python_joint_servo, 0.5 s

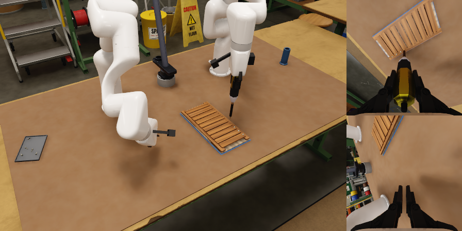R joints 19 23 -34 116 36 87 -83, 435 -301 104, -44 54 -72, 59 -43 -69, 7. L joints 12 5 23 107 -3 69 -84, 476 57 253, 0 0 -100, -87 49 0, 33. Camera 1214 -667 900, -67 39 -64, 51 86 -1
right.servo_j([0.338, 0.408, -0.588, 2.032, 0.623, 1.518, -1.441])
right.gripper.move(0.007)
left.servo_j([0.203, 0.092, 0.395, 1.867, -0.044, 1.198, -1.474])
left.gripper.move(0.033)

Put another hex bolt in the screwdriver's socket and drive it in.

right.servo_j([0.524, 0.013, -0.765, 2.412, 0.373, 1.046, -0.467])
right.gripper.move(0.009)
left.servo_j([0.200, 0.105, 0.391, 1.942, -0.056, 1.113, -1.476])
left.gripper.move(0.000)
